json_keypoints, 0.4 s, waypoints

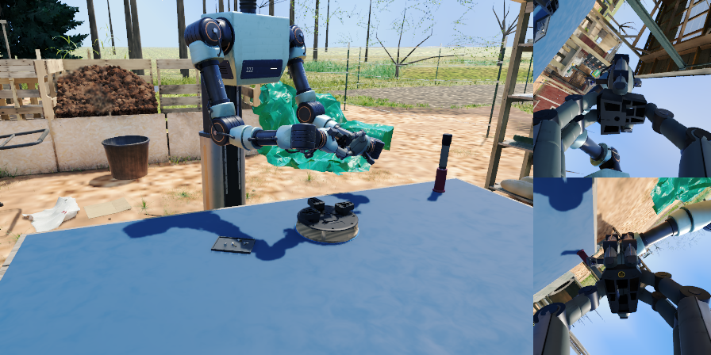R 492 -13 1003, -1 97 -26, -79 15 60, 32, tips 0 -24 145, 12 26 146, -12 23 146. L 494 2 1002, 0 -97 26, 62 20 76, 50, tips 0 34 145, 12 -34 146, -12 -34 146. Base. Camera 1095 -1095 1289, -62 72 -32, 76 65 0
{"right": {"points": [492.6, -129.2, 1033.8, 512.4, -17.2, 987.6, 471.5, -9.2, 1018.7], "thumb": [0.0, -24.4, 144.8], "index": [11.5, 26.0, 146.4], "middle": [-11.5, 23.4, 145.7]}, "left": {"points": [494.2, 118.3, 971.0, 515.6, 9.4, 1028.7, 472.2, -4.7, 975.1], "thumb": [0.0, 33.8, 145.0], "index": [11.5, -33.7, 146.3], "middle": [-11.5, -33.8, 146.3]}, "base": [0.0, 0.0, 0.000]}

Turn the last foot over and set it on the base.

{"right": {"points": [492.5, -129.4, 1033.8, 506.4, -16.2, 992.1, 477.3, -10.5, 1014.2], "thumb": [0.0, -1.2, 135.6], "index": [11.5, 5.0, 139.5], "middle": [-11.5, 6.4, 140.7]}, "left": {"points": [494.4, 118.5, 971.0, 519.7, 10.9, 1033.4, 468.5, -5.8, 970.3], "thumb": [0.0, 42.2, 145.2], "index": [11.5, -42.0, 146.6], "middle": [-11.5, -42.1, 146.5]}, "base": [0.0, -0.3, 0.000]}
